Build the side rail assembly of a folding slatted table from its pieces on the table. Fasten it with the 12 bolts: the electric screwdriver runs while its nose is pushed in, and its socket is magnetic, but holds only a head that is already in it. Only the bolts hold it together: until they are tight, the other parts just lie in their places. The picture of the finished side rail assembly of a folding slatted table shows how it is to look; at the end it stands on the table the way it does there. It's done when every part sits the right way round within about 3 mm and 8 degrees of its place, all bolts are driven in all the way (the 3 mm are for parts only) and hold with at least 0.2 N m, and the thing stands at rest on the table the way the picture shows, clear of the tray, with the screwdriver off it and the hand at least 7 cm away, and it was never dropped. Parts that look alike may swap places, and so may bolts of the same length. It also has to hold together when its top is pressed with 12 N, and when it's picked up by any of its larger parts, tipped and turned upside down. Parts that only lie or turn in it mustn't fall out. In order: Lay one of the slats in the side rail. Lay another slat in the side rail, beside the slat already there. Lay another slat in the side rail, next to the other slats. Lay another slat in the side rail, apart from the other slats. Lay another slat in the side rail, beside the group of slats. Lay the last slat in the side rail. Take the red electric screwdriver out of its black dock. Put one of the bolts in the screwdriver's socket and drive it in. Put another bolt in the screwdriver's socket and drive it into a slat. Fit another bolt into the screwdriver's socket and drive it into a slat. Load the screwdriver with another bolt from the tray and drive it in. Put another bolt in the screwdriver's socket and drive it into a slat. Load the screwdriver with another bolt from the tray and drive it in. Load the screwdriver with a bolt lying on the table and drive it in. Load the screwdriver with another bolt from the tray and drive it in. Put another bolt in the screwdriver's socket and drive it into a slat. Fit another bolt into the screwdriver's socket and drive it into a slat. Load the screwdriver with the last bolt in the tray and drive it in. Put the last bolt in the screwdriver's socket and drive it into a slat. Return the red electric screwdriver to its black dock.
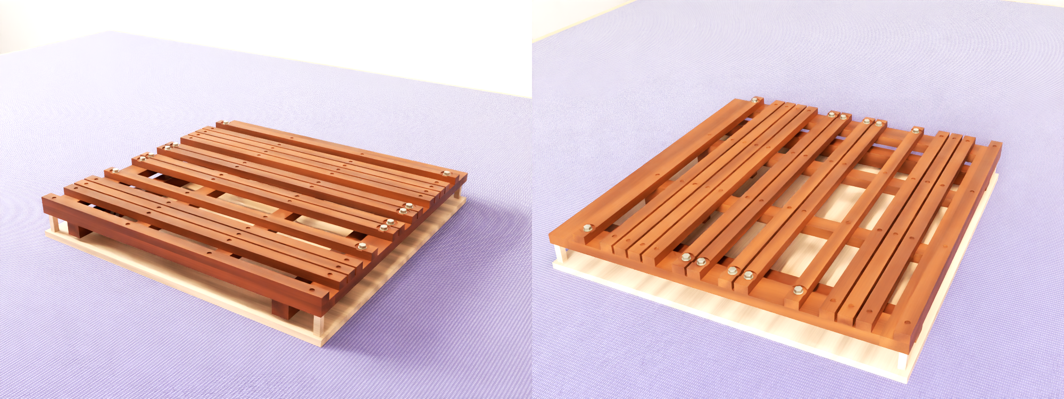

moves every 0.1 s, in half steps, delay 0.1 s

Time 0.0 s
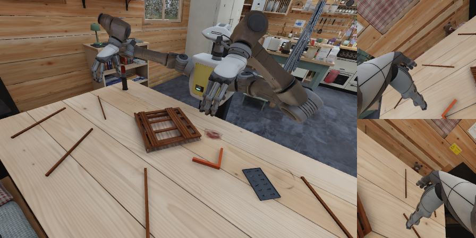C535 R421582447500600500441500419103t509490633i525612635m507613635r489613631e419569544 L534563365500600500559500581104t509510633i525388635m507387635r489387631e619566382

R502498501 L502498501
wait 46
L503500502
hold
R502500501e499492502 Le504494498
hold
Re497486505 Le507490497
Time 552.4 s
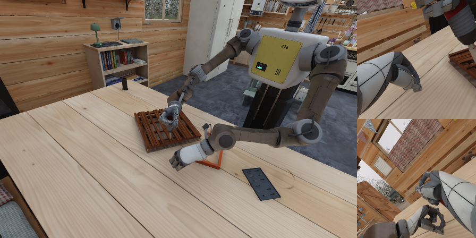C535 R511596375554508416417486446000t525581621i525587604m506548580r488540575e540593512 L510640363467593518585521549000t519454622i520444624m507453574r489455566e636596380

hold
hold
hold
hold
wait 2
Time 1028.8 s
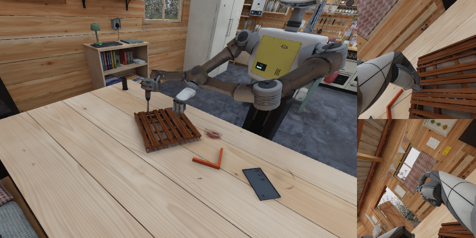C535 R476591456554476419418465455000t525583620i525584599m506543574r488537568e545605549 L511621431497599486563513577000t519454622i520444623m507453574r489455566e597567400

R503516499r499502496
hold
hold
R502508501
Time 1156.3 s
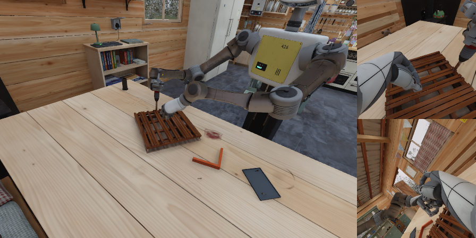C535 R492594464580484442440469426000t525584619i525583598m506540569r488534565e544603551 L497625434491589544591489540000t519454622i520444623m507452574r489456566e606567385

hold
hold
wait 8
L508500495
L522504483
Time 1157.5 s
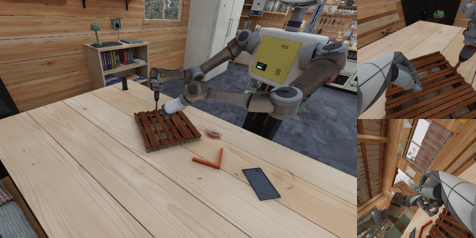C535 R492594464580484442440469426000t525584619i525583598m506540569r488534565e544603551 L497625433491589544591489540000t519454622i520444623m507452574r489456566e607567385

L538506467500498500500
L555508451500492500500
L567510442498488499500e558512446
L577510437499484497500
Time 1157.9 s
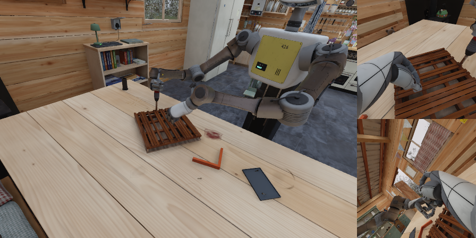C535 R492594464580484442440469426000t525584619i525583598m506540569r488534565e544603551 L508627424489590543589490544000t519454622i520444623m507452574r489456566e617570375

L581508434500480496500
L582508433500478496500
L581508432500478496500r500500501e573504455
L581508432500478496500t500500499i499500500m500500502r500500502
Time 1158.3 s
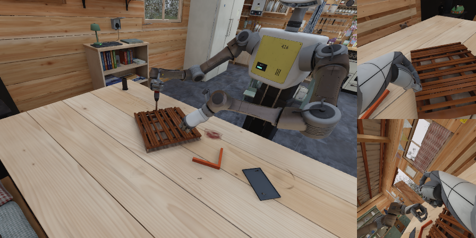C535 R492594464580484442440469426000t525584619i525583598m506540569r488534565e544603551 L525629410484590541581488558000t519454622i520444623m507452574r489456566e633573365

L581508432498478496500t499503500i499497501r500501504
L582510433499478495500t499504500i499496501m500500502r500501504e575500464
L582510433499478495500i500498500m500500502r500501503
R502508501 L581510432499478495500t500503500i500498500m500500502
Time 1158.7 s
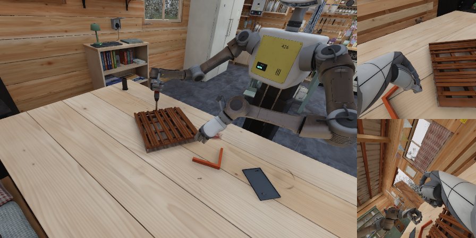C535 R492594464580484442440469426000t525584619i525583598m506540569r488534565e544603551 L542631396480591537570487570000t518458622i519440624m507453577r489457571e650573357

L582508433500478496500m500500502e578490475
L582508433499478497500m500500502
L582508433498478496500m500500502
L579508433499478495500m500500502e573480483
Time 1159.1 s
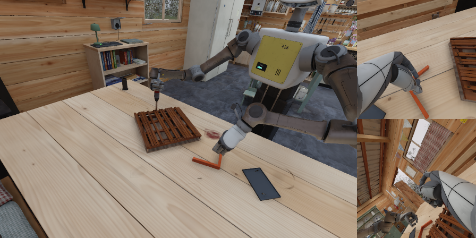C535 R492594464580484442440469426000t525584619i525583598m506540569r488534565e544603551 L557632383477591533559486580000t518459622i519439624m507453579r489457571e664572353

L578506435500478496500
L579508433499478497500
L579508433498478496500
L579508433499478495500e564470494
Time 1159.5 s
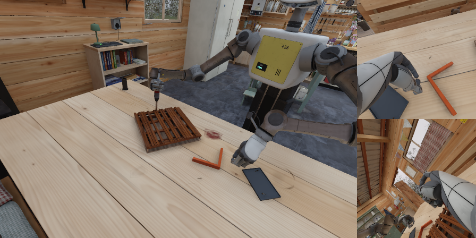C535 R492594464580484442440469426000t525584619i525583598m506540569r488534565e544603551 L577634367473592528543485589000t518459622i519439624m507453580r489457571e685567351

L580508436499478495500
L580510436498478496500
L578514435498478496500
L574520439499480497500e551474505
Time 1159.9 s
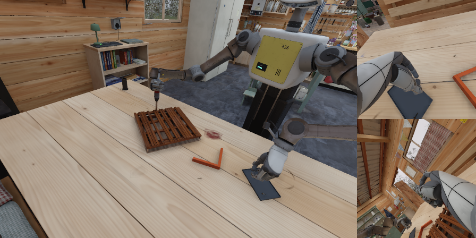C535 R492594464580484442440470426000t525584619i525583598m506540569r488534565e544603551 L594637353472593523527485595000t518459622i519439624m507453580r489457571e699561351

L565528446499484497500
R501510503 L553536455499488497500
L538540471
L520532486498498499500
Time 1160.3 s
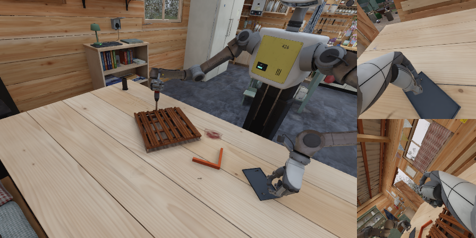C535 R492594464580484442440469426000t525584619i525583598m506540569r488534565e544603550 L606644343471594520519485597000t518459622i519439624m507453580r489457571e707559352

L507522497
L500514500
L499508502
L499506502
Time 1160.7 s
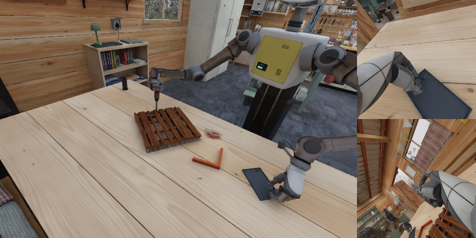C535 R492594464580485442440469426000t525584619i525583598m506540569r488534565e543603550 L607648342472594520518485597000t518459622i519439624m507453580r489457571e707561353

hold
L499502502
hold
L501500503
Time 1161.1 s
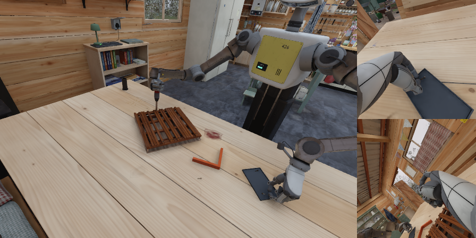C535 R492594464580485442440469426000t525584619i525583598m506540569r488534565e543603551 L606649342472594520518485597000t518459622i519439624m507453580r489457571e707562353

hold
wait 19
L499498502500498500500
L493502503496496500500
L487506506493494500500
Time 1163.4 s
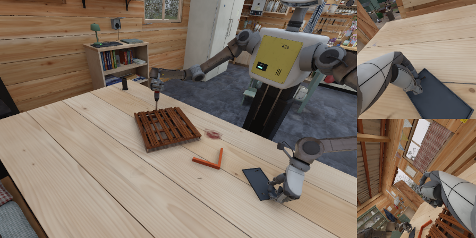C535 R492594464580485442440469426000t525584619i525583598m506540569r488534565e543603551 L606649342471594518517486598000t518459622i519439624m507453580r489457571e706563353

L483508509490494501500
L484506507490494501500
L492508505e486514501
L498508503
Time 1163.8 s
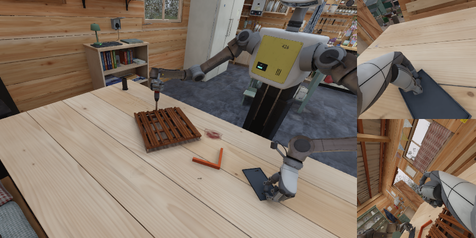C535 R492594464580485442440469426000t525584619i525583598m506540569r488534565e543603551 L603651343470595512513492599000t518459622i519439624m507453580r489457571e703568354

L499508502
L499506502
hold
L501504503
L500504504i499499501
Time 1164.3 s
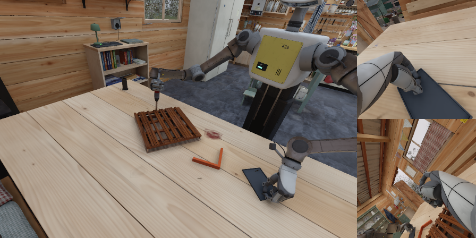C535 R492594464580485442440469426000t525584619i525583598m506540569r488534565e543603550 L603652343470595511513492599000t518459622i519440623m507453580r489457571e703568354

L500504507
L501504510
L501504510i499498501
L502504508i499498502
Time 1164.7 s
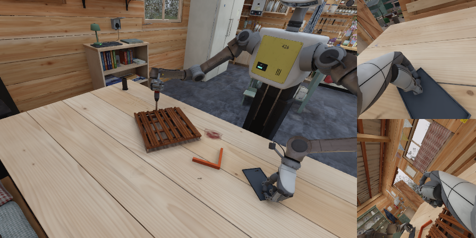C535 R492594464580485442440469426000t525584619i525583598m506540569r488534565e543603550 L603652344470595511513492599000t518459622i519440623m507453580r489457571e703569354

hold
Li499498502
Lt500498500i500500501
Lt501495500i501504501
hold
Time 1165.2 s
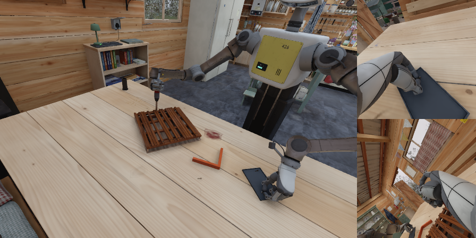C535 R492594464580485442440469426000t525584619i525583598m506540569r488534565e543603550 L603652344470595511513492599000t518458622i519440623m507453580r489457571e703569354

Lt501496500i500504500
Lt500498499i500501499m500500499
Lt500495498i500503498m500500497r500499497
Lt500496498m500500496r500500497
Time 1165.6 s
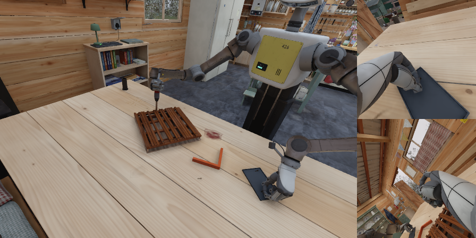C535 R492594464580485442440469426000t525584619i525583598m506540569r488534565e543603550 L603652344470595511513492599000t519455622i520443623m507453580r489457571e703569354

Lr500500497
Lt500496499m500500497r500500497
Lm500500497r500500497
L501502503m500500497r500500497
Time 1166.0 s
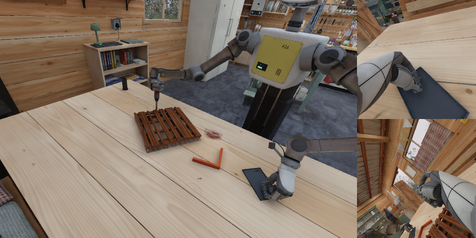C535 R492594464580485442440469426000t525584619i525583598m506540569r488534565e543603550 L603652344470595512513492599000t519455622i520443623m507453575r489456566e703569354

L501500503t500496499m500500497r500499497
L501498503t500496499m500500497
L499492502t500496499r500499499
L499488502t500496498r500499499
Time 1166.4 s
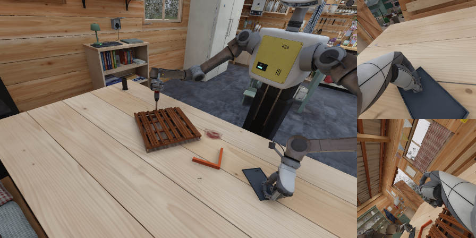C535 R492594464580485442440469426000t525584619i525583598m506540569r488534565e543603550 L603652345470595512513492599000t519455622i520443623m507452571r489456563e703568354

L499482502t500495498i501504498m500499499
L501480503t500495498m500499498r500499499
L500480500t500495498r500499499
L500484500t500495498
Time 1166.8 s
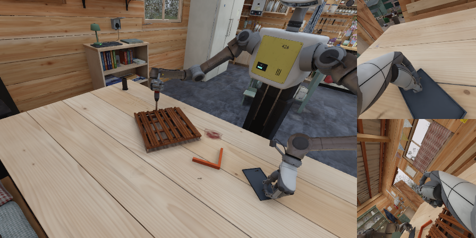C535 R492594464580485442440469426000t525584619i525583598m506540569r488534565e543603551 L603649345470595512513492599000t519455622i520443623m507452570r489454562e704567354

L499490502t500495498
Lt500495498
Lt500496498
Lt500496498
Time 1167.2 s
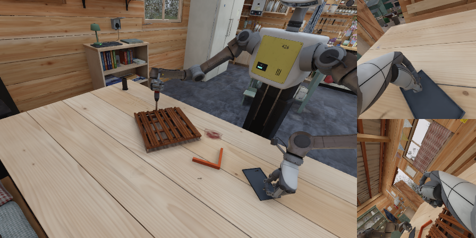C535 R492594464580485442440469426000t525584619i525583598m506540569r488534565e543603551 L603647344470595512513492599000t519455622i520443623m507452569r489454562e704566353

Lt500495498
Lt500495498
Lt500495498
Lt500495498
Lt500495498
Lt500495498
Lt500495498
Lt500495498
Lt500495498
Lt500495498
Lt499495498
Lt499495498
Lt499495498
Lt499495498
Lt499495498
Lt499495498
Lt499495498
Lt499495498
Lt499495498
Lt499495498
Lt499495498
Lt499495498
Lt499495498
Lt499495498
Lt499495498
Lt499495498
Lt499495498
Lt499495498
Lt499495498
Lt499495498
Lt499495498
Lt499495498
Lt499495497
Lt499495497
Lt499495498
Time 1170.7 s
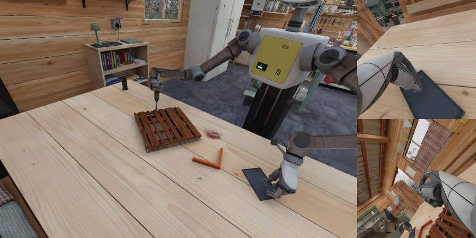C535 R492594464580485442440469426000t525584619i525583598m506540569r488534565e543603551 L603647344470595512513492599000t519455622i520443623m507452569r489454562e704566353

Lt499495498
Lt499495498
Lt499495498
Lt499495498
Lt499495498
Lt499495498
Lt499495498
Lt499495498
Lt499495498
Lt499495498
Lt499495498
Lt499495498
Lt499495498
Lt499495498
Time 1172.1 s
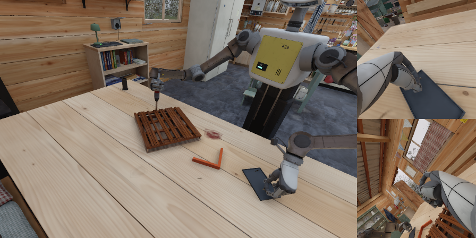C535 R492594464580485442440469426000t525584619i525583598m506540569r488534565e543603551 L603647344470595512513492599000t519455622i520443623m507452569r489454562e704566353

Lt499495498
Lt499495498
Lt499495498
Lt499495498
Lt499495498
Lt498495498
Lt498495498
R501504503 L496492502t498495498
R501498503 L492488505501500503500t498495498
R499492502 L490486506501500505500t498495498
R501490503 L492488505501500505500t498495498
R502492504m500501496 L493488503503500507500t498495498
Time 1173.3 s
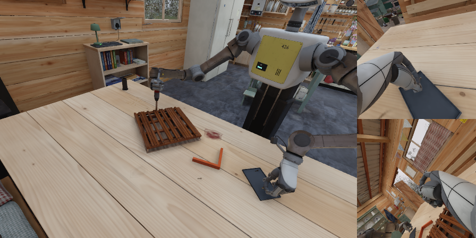C535 R492593464580484442440470426000t525584619i525583598m506540569r488534565e544603551 L601645345468594512513491599000t519455622i520443623m507452569r489454562e704565353

R502490504 L496488502503500507500t498495498
R503490502498498499500r499502496 L498488503502500508500t498495498
R505492503500494500500 L497490505504500509500t498495498
R504494505500492500500 L495490504506500510500t498495498
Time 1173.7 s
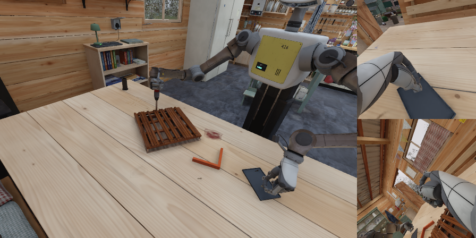C535 R492592464580481443440470426000t525583619i525583598m506539569r488534565e543603551 L600643345463592514514490599000t519455622i520443623m507452569r489454562e706565354

R504494505499492502500 L493488503504500512500t498495497
R503496502501498503500 L493488503503500511500t498495497
R503494499502504501500 L494488506503502511500t498495498
R500492500502508501500 L495488504504500512500t498495498i500504499e504494500
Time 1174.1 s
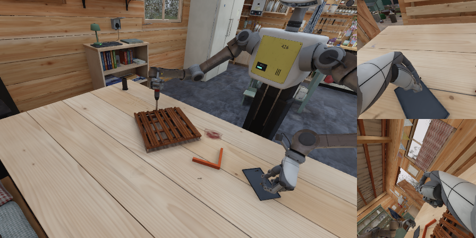C535 R492591465582482446443470423000t525583619i525583598m506539569r488534565e543602550 L598641346457589517515489598000t519455622i520443623m507452569r489454562e707565354

R500488500499508502500 L495486504504500512500t498495498
R501476498499506502500 L495486504504500512500t498495497
R503462495 L495488504506500510500t498495497
R512450477502500497500 L493488503506500510500t498494497
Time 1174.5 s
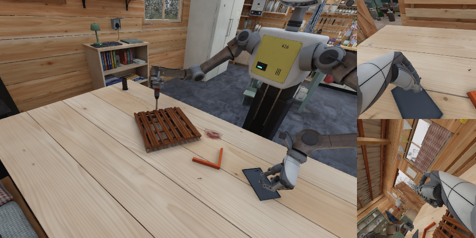C535 R492588464579482442439470426000t525583619i525583598m506539569r488534565e544603553 L596638347449584520516486598000t519455622i520444623m507452569r489454562e710563355

R521446454502498492500e493498496 L493488503504500512500t499494497
R530454430503498488500 L495490504504500512500t499494497
R534464416502498480500 L495490504504502512500t499494497
R538474406504498477500e502506462 L493486503504502512500t498494497
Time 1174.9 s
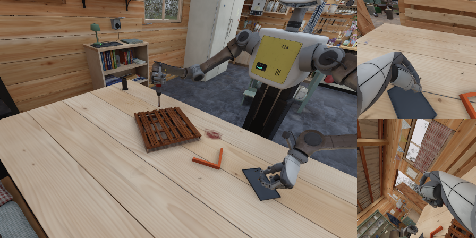C535 R496579455579478443439475425000t525584619i525583598m506539569r488534564e543603551 L595636348444580523517484597000t519456622i520444623m507452569r489454562e711564355

R540482403504498477500 L493488503504500512500t498494497
R539486404504498477500 L492488505504500512500t498494497
R540488405504496474500e502502450 L494488506503500511500t498494497
R541490404505496475500 L494486506503500511500t498494497
